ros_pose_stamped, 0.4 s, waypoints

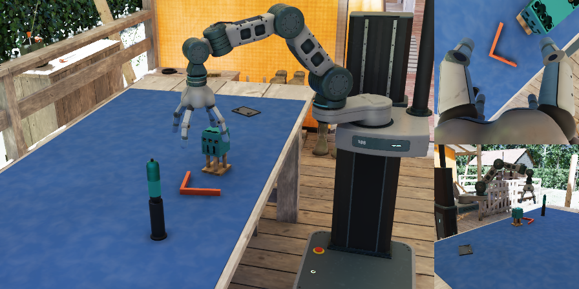R 417 -499 203, -1 0 -100, 17 99 0, 160, tips 0 -91 158, 91 0 158, 0 92 158, -92 0 158. Base. Camera 1843 54 823, -87 -30 -40, -32 95 -3
pose: {position: {x: 0.4167, y: -0.4986, z: 0.2035}, orientation: {x: -0.086, y: -0.996, z: 0.002, w: 0.003}}
gripper: {position: 0.1604}
thumb: {thumb_x: 0.0000, thumb_y: -0.0910, thumb_z: 0.1580}
index: {index_x: 0.0913, index_y: 0.0000, index_z: 0.1580}
middle: {middle_x: 0.0000, middle_y: 0.0917, middle_z: 0.1580}
ring: {ring_x: -0.0919, ring_y: 0.0000, ring_z: 0.1578}
base: {forward: 0.0000, left: 0.0000, turn_left: 0.000}

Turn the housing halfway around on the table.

pose: {position: {x: 0.3534, y: -0.4985, z: 0.2035}, orientation: {x: -0.086, y: -0.996, z: 0.001, w: 0.000}}
gripper: {position: 0.1266}
thumb: {thumb_x: 0.0000, thumb_y: -0.0708, thumb_z: 0.1578}
index: {index_x: 0.0723, index_y: 0.0000, index_z: 0.1581}
middle: {middle_x: 0.0000, middle_y: 0.0717, middle_z: 0.1580}
ring: {ring_x: -0.0715, ring_y: 0.0000, ring_z: 0.1578}
base: {forward: 0.0010, left: 0.0000, turn_left: -0.001}
